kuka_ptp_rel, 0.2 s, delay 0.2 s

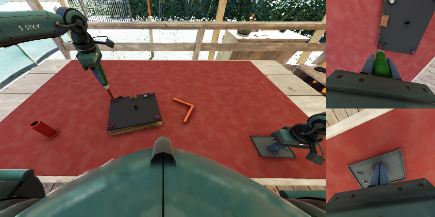R joints 82 101 -107 115 -99 67 -157, 278 -482 15, 0 0 -100, 12 99 0, 2. L joints 113 44 -113 82 -73 85 -46, 532 278 201, 2 -1 -100, -98 -18 -1, 35. Torso joints 328. Base. Head 0 50. Camera 106 0 492, 64 0 -77, 0 -100 0

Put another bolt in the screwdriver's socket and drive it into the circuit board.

R: GRIP(0.0)
L: GRIP(0.9)
